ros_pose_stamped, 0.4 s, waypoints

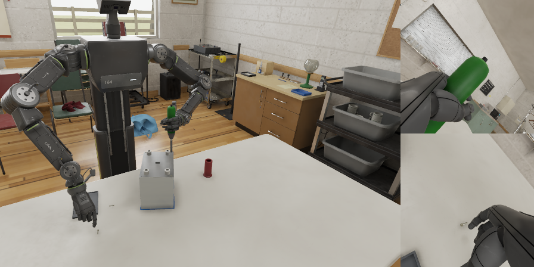R 498 -281 41, -17 -4 -98, 96 21 -17, 48, tips 13 -2 104, 12 80 104, 6 37 63, -8 34 55, -18 33 50. L 392 79 332, 12 -99 11, -96 -14 -24, 0, tips 14 -45 102, 17 -64 105, 4 -38 104, -10 -50 102, -23 -50 91. Base. Camera 1340 -369 791, -74 51 -44, 54 84 5
right_pose: {position: {x: 0.4979, y: -0.2813, z: 0.0410}, orientation: {x: -0.625, y: -0.776, z: 0.067, w: 0.055}}
right_gripper: {position: 0.0479}
right_thumb: {thumb_x: 0.0127, thumb_y: -0.0019, thumb_z: 0.1038}
right_index: {index_x: 0.0120, index_y: 0.0805, index_z: 0.1040}
right_middle: {middle_x: 0.0055, middle_y: 0.0366, middle_z: 0.0626}
right_ring: {ring_x: -0.0081, ring_y: 0.0338, ring_z: 0.0552}
right_little: {little_x: -0.0182, little_y: 0.0327, little_z: 0.0502}
left_pose: {position: {x: 0.3922, y: 0.0792, z: 0.3316}, orientation: {x: 0.443, y: -0.501, z: 0.612, w: 0.421}}
left_gripper: {position: 0.0000}
left_thumb: {thumb_x: 0.0137, thumb_y: -0.0450, thumb_z: 0.1019}
left_index: {index_x: 0.0172, index_y: -0.0645, index_z: 0.1048}
left_middle: {middle_x: 0.0037, middle_y: -0.0381, middle_z: 0.1043}
left_ring: {ring_x: -0.0103, ring_y: -0.0497, ring_z: 0.1024}
left_little: {little_x: -0.0235, little_y: -0.0503, little_z: 0.0913}
base: {forward: 0.0000, left: 0.0000, turn_left: 0.000}

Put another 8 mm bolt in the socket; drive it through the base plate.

right_pose: {position: {x: 0.4980, y: -0.2806, z: 0.0412}, orientation: {x: -0.626, y: -0.775, z: 0.067, w: 0.057}}
right_gripper: {position: 0.0472}
right_thumb: {thumb_x: 0.0128, thumb_y: -0.0015, thumb_z: 0.1032}
right_index: {index_x: 0.0124, index_y: 0.0799, index_z: 0.1048}
right_middle: {middle_x: 0.0055, middle_y: 0.0366, middle_z: 0.0627}
right_little: {little_x: -0.0181, little_y: 0.0327, little_z: 0.0503}
left_pose: {position: {x: 0.3924, y: 0.0798, z: 0.3283}, orientation: {x: 0.441, y: -0.500, z: 0.612, w: 0.426}}
left_thumb: {thumb_x: 0.0127, thumb_y: -0.0707, thumb_z: 0.0870}
left_index: {index_x: 0.0175, index_y: -0.0573, index_z: 0.1046}
left_middle: {middle_x: 0.0047, middle_y: -0.0280, middle_z: 0.0991}
left_ring: {ring_x: -0.0103, ring_y: -0.0496, ring_z: 0.1024}
left_little: {little_x: -0.0237, little_y: -0.0494, little_z: 0.0905}
base: {forward: 0.0001, left: -0.0006, turn_left: 0.000}
